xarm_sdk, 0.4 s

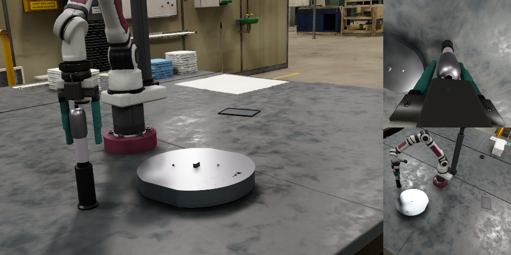R 287 -304 155, 0 0 -100, -72 -69 0, 55. Camera 1169 -741 435, -73 63 -27, 66 75 -5
arm.set_servo_cartesian([286.6, -303.9, 154.7, 179.9, 0.2, -46.5])
arm.set_gripper_position(586)

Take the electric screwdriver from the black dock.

arm.set_servo_cartesian([302.5, -321.5, 154.0, 179.9, 0.2, -46.5])
arm.set_gripper_position(532)
